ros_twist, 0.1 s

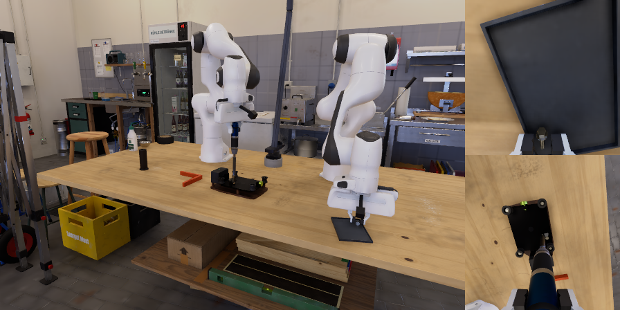R 459 -6 1029, 1 1 -100, 97 -26 0, 29. L 532 491 781, 0 0 -100, 9 -100 0, 17. Camera 1516 540 1229, -86 -45 -25, -47 88 0

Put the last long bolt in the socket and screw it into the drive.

right_twist: {linear: {x: 0.000, y: 0.000, z: 0.000}, angular: {x: 0.00, y: 0.00, z: 0.00}}
right_gripper: {position: 0.000}
left_twist: {linear: {x: 0.000, y: 0.000, z: 0.000}, angular: {x: 0.00, y: 0.00, z: 0.00}}
left_gripper: {position: 0.000}
